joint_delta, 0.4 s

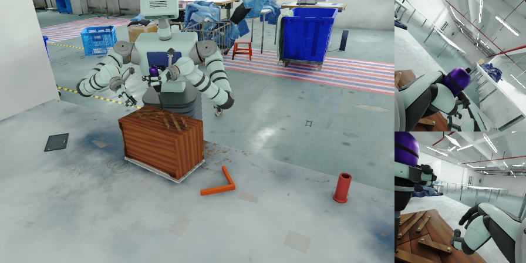R joints 68 40 -33 102 63 -67 88, 621 -15 257, 17 67 -72, 97 3 26, 5, tips 15 27 90, 15 52 91, 6 36 62. L joints 56 29 -16 116 51 -68 132, 586 21 356, 27 -96 -4, -95 -27 13, 0, tips 11 -38 97, 17 -27 97, 5 -37 69. Torso joints 180. Base. Camera 1683 390 750, -86 -13 -49, -13 99 -4

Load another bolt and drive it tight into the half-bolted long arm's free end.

R500500500500500500500501t500500500i500500500m500500500 L492500511510491520491500t514485493i504518486m500500493 B500500500
